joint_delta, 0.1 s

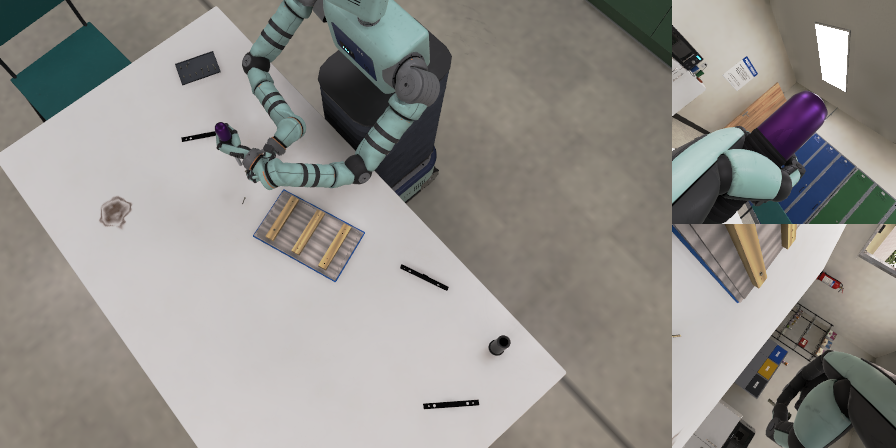R joints 61 17 -62 96 7 -93 25, 583 18 161, 81 -51 -29, 53 84 -1, 0, tips 14 34 91, 16 44 92, 6 36 58. L joints 57 13 -7 82 116 -58 51, 572 -31 400, -39 -90 20, -92 37 -14, 0, tips 31 -52 87, 16 -28 65, 4 -27 62. Torso joints 219. Base. Camera 833 875 1909, -19 -29 -94, -76 65 -5

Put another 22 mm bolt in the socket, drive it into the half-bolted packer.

R500500500500500500500501t500501500i500498499m500500500 L491496494473547468468500t498488493i501490477m501490482 B500500500
